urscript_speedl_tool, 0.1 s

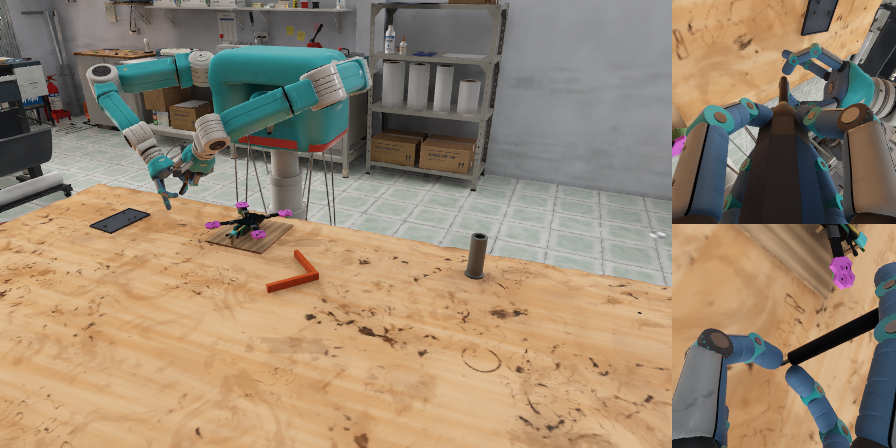R -461 542 1300, 57 74 -35, -53 0 -85, 8, tips 0 -11 111, 81 0 119, 0 11 111, -81 0 119. L -397 447 1230, -49 68 55, -86 -26 -44, 27, tips 0 20 122, 21 0 122, 0 -20 122, -20 0 122. Base. Camera 635, 0 44 90, 100 0 0

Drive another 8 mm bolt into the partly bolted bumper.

speedl(in_tool([-0.027, -0.011, 0.001, 0.00, 0.00, 0.00]), a=5) # right
rq_move(238) # right
set_thumb([0.000, 0.000, 0.000]) # right
set_index([0.014, 0.000, -0.013]) # right
set_middle([0.000, 0.000, 0.000]) # right
set_ring([-0.010, 0.000, -0.008]) # right
speedl(in_tool([0.000, 0.000, 0.000, 0.00, 0.00, 0.00]), a=5) # left
rq_move(230) # left
set_thumb([0.000, 0.000, 0.000]) # left
set_index([0.000, 0.000, 0.000]) # left
set_middle([0.000, 0.000, 0.000]) # left
set_ring([0.000, 0.000, 0.000]) # left
set_base([0.000, 0.000, 0.00])
